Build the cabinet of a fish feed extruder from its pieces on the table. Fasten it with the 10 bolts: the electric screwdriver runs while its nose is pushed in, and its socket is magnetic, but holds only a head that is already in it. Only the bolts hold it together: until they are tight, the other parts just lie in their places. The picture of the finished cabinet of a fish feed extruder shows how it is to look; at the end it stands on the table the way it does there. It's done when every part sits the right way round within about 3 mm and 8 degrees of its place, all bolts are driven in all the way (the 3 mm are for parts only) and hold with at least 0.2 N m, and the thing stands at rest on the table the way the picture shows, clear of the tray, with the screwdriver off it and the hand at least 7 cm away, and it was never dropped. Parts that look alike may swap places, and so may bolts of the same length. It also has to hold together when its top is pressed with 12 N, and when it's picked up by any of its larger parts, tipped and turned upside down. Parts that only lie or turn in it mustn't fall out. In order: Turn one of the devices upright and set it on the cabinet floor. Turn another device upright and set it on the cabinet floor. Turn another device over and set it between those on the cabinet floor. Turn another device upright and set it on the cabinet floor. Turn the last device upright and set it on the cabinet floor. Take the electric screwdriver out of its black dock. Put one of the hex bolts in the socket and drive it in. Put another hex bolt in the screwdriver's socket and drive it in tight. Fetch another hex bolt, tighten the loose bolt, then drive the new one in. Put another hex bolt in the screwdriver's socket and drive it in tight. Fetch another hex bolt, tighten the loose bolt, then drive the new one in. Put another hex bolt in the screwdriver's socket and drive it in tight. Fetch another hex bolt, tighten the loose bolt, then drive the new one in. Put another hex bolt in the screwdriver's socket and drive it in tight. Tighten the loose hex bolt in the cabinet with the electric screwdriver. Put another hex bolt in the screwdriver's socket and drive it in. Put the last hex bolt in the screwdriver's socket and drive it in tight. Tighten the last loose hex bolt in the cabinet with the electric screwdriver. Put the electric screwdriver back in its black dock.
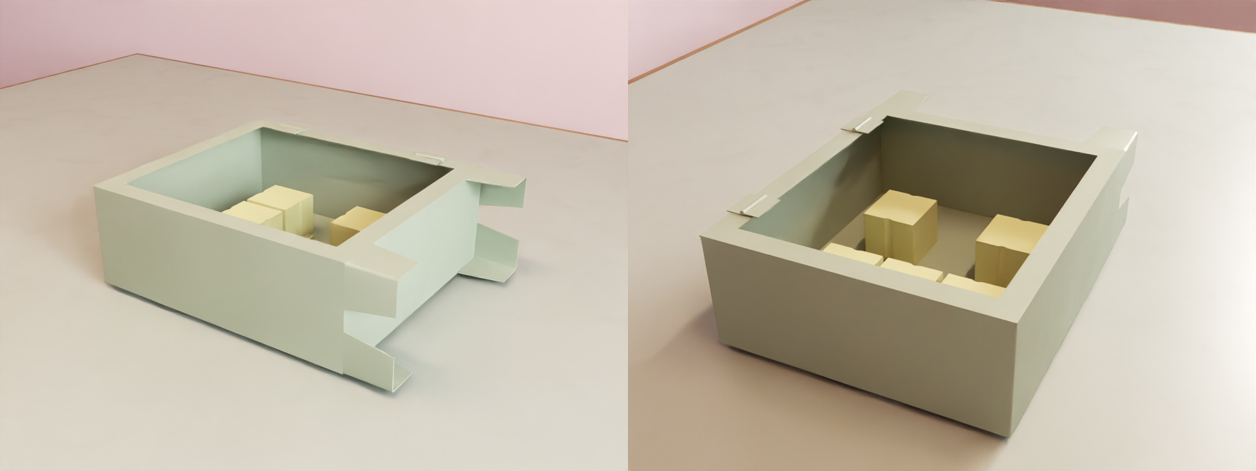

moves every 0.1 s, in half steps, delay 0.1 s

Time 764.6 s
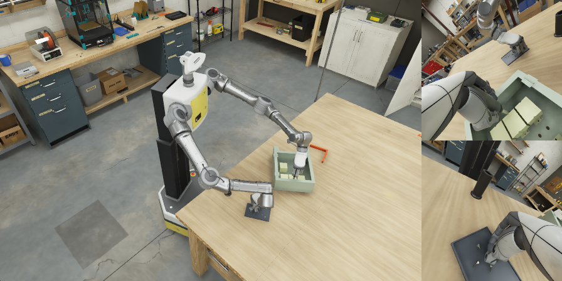C543 R563883520500600497478503598000t519545622i520557622m507548569r489546562e492800510 L626851564505600507527491596022t515469633i526431634m507431634r489454561e578785651

R498488502 Lt493465485
Rt500504499m500500499r500500499 Lt493465485
R498496502500500502500t500504499i501497499 Lt493465485
Rt500504499i501496499 Lt493465485
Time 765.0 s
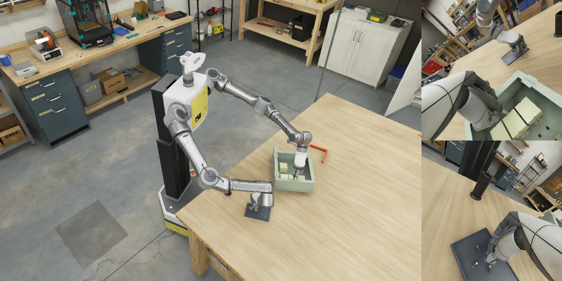C543 R563882520500600497478503598000t519545622i520557622m507548569r489546561e492799509 L626851564505600507527491596022t515469633i526431634m507431634r489454561e578785651

R498498504t500504498 Lt493465485
Rt500504498 Lt493465485
Rt500504498i500496498 Lt493465485
Rt500504498 Lt493465485
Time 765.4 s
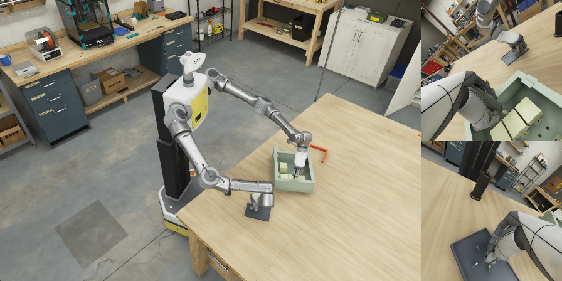C543 R563882521499600497478502598000t519545622i520557623m507548569r489546561e492800509 L626851564505600507527491596022t515469633i526431634m507431634r489454561e578785651

Rt500504498 Lt493465485
Lt493465485
Lt493465485
Lt493465485
Lt493465485
Lt493465485
Lt493465485
Lt493465485
Lt493465485
Lt493465485
Lt493465485
Lt493465485
Lt493465485
Lt493465485
Lt493465485
Lt493465485
Lt493465485
Lt493465485
Lt493465485
Lt493465485
Lt493465485
Lt493465485
Lt493465485
Lt493465485
Lt493465485
Lt493465485
Rt500504498 Lt493465485
Lt493465485
Lt493465485
Rt500505498 Lt493465485
Rt500505498 Lt493465485
Rt500505498 Lt493465485
Rt500505498 Lt493465485
Rt500504498 Lt493465485
Rt500504498 Lt493465485
